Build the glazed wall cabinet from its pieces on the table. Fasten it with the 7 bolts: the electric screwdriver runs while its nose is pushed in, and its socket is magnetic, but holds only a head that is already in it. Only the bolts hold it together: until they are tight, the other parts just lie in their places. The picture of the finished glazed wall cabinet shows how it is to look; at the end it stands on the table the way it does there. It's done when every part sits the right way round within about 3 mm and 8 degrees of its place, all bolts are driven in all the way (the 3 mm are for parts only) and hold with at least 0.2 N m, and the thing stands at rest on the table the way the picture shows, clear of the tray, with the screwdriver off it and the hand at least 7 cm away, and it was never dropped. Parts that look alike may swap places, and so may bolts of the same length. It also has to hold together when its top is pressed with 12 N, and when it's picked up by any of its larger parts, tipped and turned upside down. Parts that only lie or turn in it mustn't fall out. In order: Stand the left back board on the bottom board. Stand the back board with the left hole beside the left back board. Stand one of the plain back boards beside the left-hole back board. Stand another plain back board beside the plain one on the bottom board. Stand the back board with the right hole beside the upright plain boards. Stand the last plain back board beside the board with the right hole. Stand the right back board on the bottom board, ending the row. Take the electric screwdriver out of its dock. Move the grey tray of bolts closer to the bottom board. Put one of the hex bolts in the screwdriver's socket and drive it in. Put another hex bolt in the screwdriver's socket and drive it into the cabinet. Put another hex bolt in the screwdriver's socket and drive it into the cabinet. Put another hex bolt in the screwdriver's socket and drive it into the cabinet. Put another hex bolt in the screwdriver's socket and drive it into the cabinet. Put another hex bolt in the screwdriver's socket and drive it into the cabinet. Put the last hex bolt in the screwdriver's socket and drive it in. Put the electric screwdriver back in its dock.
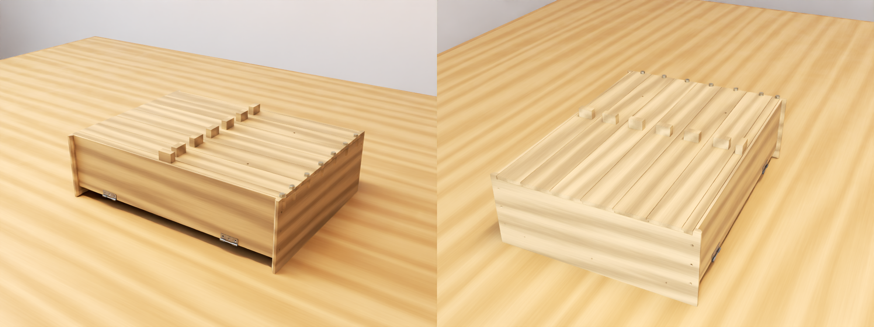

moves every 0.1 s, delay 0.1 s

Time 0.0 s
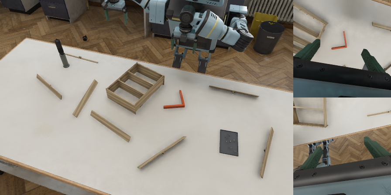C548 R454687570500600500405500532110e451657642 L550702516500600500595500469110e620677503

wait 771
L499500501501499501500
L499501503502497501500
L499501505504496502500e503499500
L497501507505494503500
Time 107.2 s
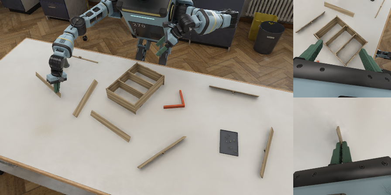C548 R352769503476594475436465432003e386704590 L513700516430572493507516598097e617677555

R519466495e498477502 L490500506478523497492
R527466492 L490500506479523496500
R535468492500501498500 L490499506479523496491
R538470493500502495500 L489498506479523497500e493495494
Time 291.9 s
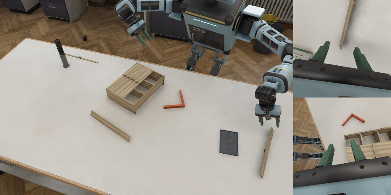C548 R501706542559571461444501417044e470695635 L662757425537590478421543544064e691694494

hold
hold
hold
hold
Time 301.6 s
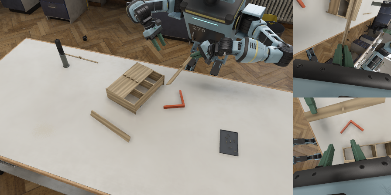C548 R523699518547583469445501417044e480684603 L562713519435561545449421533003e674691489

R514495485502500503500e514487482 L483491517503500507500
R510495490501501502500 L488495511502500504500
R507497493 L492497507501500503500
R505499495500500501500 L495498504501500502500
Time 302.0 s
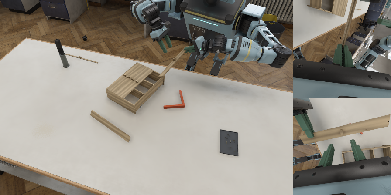C548 R529696511542586472444500417044e486679594 L555709527429552548457415529003e669692488

L498499502
R501499499
hold
L500500500
hold
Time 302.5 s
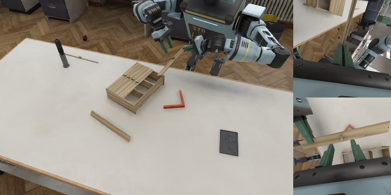C548 R531696509541587472444500417044e488678593 L553708528429550549458414528003e668692488

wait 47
R501501500501500500495
R502504499
R503508498500500500486
R505513497
R507515496500501499493
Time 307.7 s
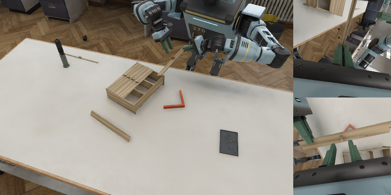C548 R532697509541587473444500417029e488679592 L553708528429550549458414528003e668692488

R508514496
R507513496
R506512496
R505511496
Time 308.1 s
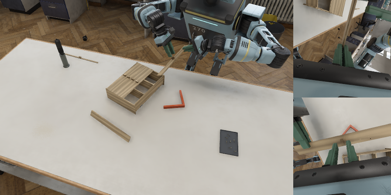C548 R535704507542586472444501417022e488682591 L553708528429550549458414528003e668692488

R504508497
R503505499499500500503
R502503500
R501503499500500500496
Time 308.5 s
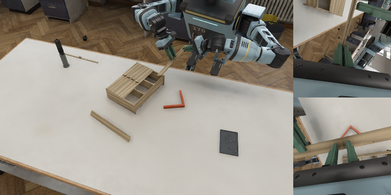C548 R537707506542586472444500417025e488684590 L553708528429550549458414528003e668692488

hold
hold
R500500500500500500478
hold
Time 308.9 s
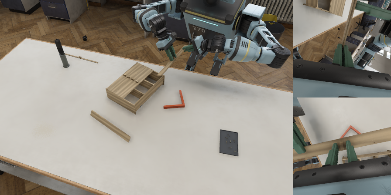C548 R537708505542586472444500417021e489685590 L553708528429550549458414528003e668692488

hold
hold
hold
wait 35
L500500500500500500520
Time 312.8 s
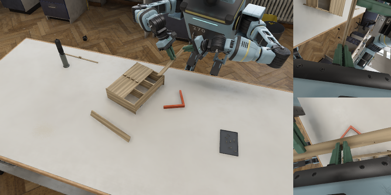C548 R537708506542586472444500417006e489685590 L553708528429550549458414528003e668692488

hold
hold
hold
L501499500
L505496497
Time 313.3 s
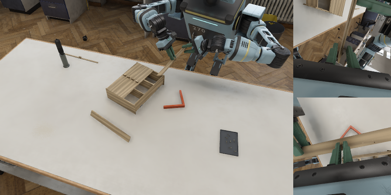C548 R537708506542586472444500417006e489685590 L553708528429550549458414528023e668692488

L511492494
L518488489501499500500
R500500500 L524486484502498498503
R497502500503505499500 L527489482507494492500e526493506
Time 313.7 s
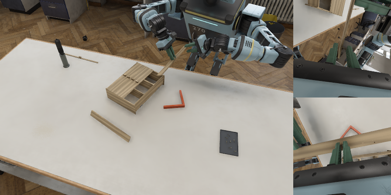C548 R537708506542586472444500417006e488685590 L558705525428550548458414527023e672692489

R494504500507511498500 L528494482513489487500
R489507499510518497500 L525500484516486484503
R486512499513524497500 L522505486517485483506
R484509499514527497500 L520503486517485483500
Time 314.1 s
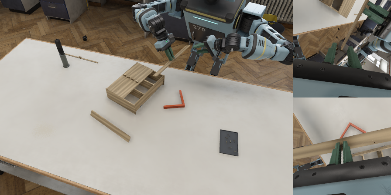C548 R534710505540588474431509428006e489684590 L570702517430554547441419505029e683690491

R484509499514527497500 L521503487516484483500e516492506
R485510499513528497500e501495500 L521504487516484484500
R485510499513528497500 L521504486516484484505e515494507
R484509499512528498500 L520503485515483484500
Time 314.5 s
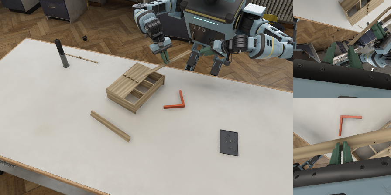C548 R527715505534591477410525465006e489683590 L579704512433560545426440471032e691686494

R485513499513528498500 L520505486515482483503
R485509498512529498500 L520502486515482484500
R485509499511529498500 L520503486515482485500
R484510500510529499500e501496499 L519503487513484486500
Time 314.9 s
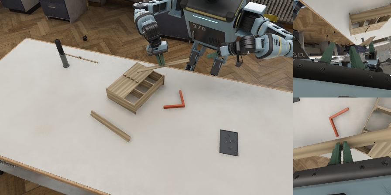C548 R521719504528594481405530512006e490681589 L588705505437566542427469439040e696685497

R484509500510529499500 L517502489511486488503
R485509500510529499500 L514501492509488491500
R485510500510529500500 L511501494507491493500
R485510500509529500500 L506501496504494495500
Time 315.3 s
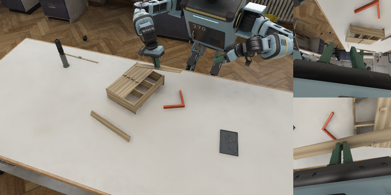C548 R514723504522596485422527556006e491681588 L595706500440569540439493421043e701685499

R485510500508530501500e502496498 L504501497502497497500
R485510500507530501500 L502500499501499498500e501499501
R484508499507530501500
R484507498507530501500
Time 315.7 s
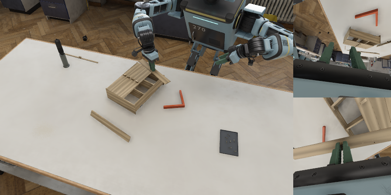C548 R507728504515598489455517588006e492680587 L598706499442571540444500417043e701685500

R484512499507530502500 L500502500500500500500
R485509499506530502500
R485509500506530502500
R485510499505530503500
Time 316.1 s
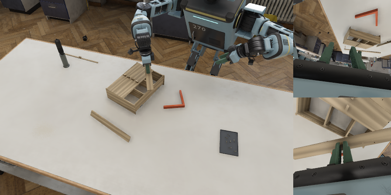C548 R500732504509599494499507600006e494680584 L598706499442571539444500417043e702684500

R485510499504530503500
R486509500503527503500
R488508500503523503500e504499496
R491510500502518503500 Le500500500
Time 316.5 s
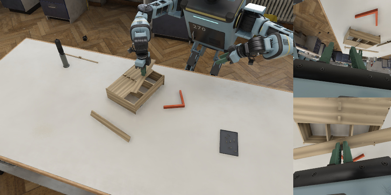C548 R494736504503600498542501591006e496682582 L598706499442571539444500417043e702684500

R493511500502513502500e502505497
R496510498500508501500 Le501496501
R498518501
R499507499
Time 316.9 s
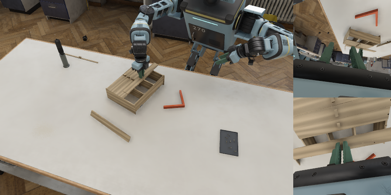C548 R491742504500600500560499580006e498683580 L598707499442571540444500417043e701685500

R500512501
R500504499500500500500
R501502500
R501502501
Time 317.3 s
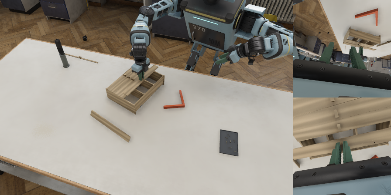C548 R490745503500600500560500580006e498684580 L598706499442571539444500417043e702684500

hold
hold
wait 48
R500501500
R500506500
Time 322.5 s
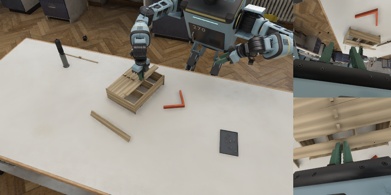C548 R491745503500600500560500580006e497685580 L598706499442571539444500417043e702684500

R499512500
R499514500
R499514500
R500514500
